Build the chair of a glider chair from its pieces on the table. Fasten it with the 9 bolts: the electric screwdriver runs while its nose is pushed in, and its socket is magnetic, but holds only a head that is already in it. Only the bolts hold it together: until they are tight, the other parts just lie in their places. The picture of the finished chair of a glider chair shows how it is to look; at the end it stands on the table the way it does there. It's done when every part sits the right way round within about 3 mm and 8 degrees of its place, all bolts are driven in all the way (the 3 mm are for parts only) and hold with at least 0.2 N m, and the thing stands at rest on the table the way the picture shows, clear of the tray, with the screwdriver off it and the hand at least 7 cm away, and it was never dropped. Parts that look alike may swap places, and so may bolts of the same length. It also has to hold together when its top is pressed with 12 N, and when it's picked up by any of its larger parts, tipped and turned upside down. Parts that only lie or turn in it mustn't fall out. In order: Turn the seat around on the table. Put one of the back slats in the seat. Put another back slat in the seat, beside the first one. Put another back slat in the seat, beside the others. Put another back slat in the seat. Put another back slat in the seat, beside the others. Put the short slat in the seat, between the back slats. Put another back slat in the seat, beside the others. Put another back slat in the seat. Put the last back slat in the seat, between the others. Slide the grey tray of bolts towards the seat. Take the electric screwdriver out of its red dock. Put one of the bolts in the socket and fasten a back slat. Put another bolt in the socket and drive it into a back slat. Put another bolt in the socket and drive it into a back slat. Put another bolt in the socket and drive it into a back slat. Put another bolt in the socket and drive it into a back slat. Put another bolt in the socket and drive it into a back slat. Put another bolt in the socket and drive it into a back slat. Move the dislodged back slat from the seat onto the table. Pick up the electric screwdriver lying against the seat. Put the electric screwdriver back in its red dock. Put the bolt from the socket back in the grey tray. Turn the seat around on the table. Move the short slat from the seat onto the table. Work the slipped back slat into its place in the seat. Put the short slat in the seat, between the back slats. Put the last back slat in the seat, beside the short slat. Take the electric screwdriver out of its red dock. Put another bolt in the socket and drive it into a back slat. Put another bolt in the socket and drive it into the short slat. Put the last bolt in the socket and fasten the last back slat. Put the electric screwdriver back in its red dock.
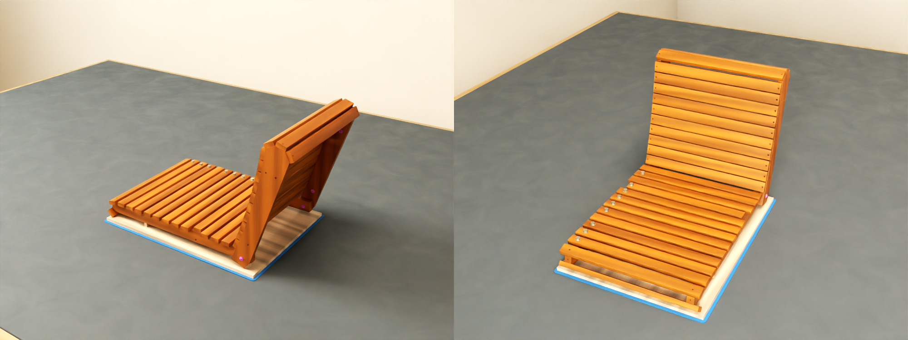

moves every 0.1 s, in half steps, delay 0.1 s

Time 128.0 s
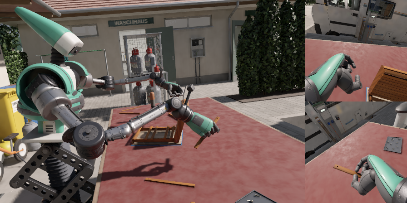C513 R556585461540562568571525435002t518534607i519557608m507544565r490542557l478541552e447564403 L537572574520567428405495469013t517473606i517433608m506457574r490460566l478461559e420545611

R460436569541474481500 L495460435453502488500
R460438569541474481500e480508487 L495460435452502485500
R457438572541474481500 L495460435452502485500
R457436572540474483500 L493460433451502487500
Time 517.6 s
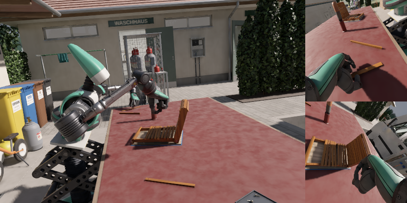C513 R503573488500600500567500574000t517540606i519549607m507544566r490541559l479540553e421560434 L444618711467592480448499585012t518472606i517433608m507456574r490459566l479461560e390567688

L501510498499500497500
L498510499
L498510499
L500508500
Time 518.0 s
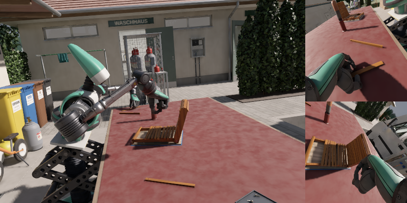C513 R503573488500600500567500574000t517540606i519549607m507544566r490541559l479540553e421560434 L444620711468593480448500585012t518472606i517433608m507456574r490459566l479461560e390567688

L501508498
L500506500
L500504500
L500502500
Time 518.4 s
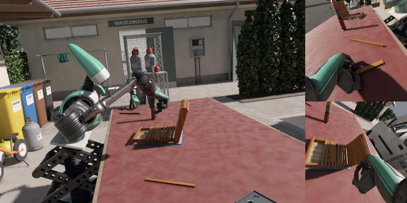C513 R503573488500600500567500574000t517540606i519549607m507544566r490541559l479540553e421560434 L444622711468593480448500585012t518472606i517433608m507456574r490459566l479461560e390567688

L500502500
L498502499
L498504499
L500500500
